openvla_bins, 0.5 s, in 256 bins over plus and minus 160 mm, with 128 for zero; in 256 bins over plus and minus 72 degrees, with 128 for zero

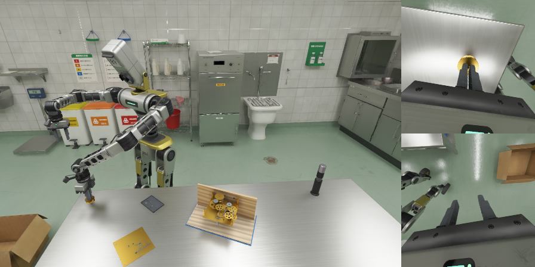R -850 29 1309, 1 89 45, -97 12 -22, 45. L -618 353 1178, 1 89 45, 4 -45 89, 5. Base. Camera 1650, 0 -90 -44

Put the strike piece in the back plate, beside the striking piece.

128 128 128 128 128 128 105 128 119 123 128 128 128 0 128 128 128
